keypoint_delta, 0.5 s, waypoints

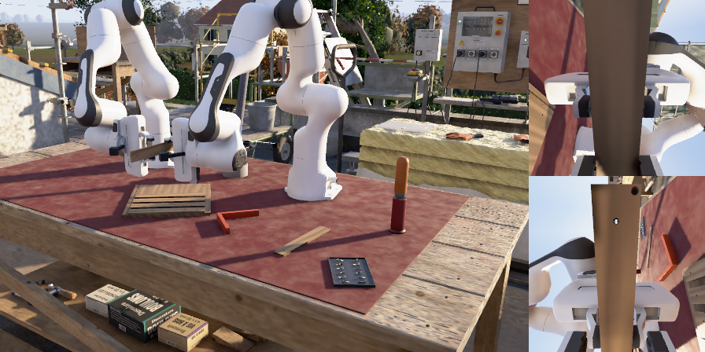R -360 391 1652, 84 0 -55, 0 100 1, 50. L -304 390 1658, -84 1 55, -1 -100 0, 33. Camera 1341, 0 28 96, 100 -1 0

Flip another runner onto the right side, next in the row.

R446501544500492501500505501 L505488495520572530536549514
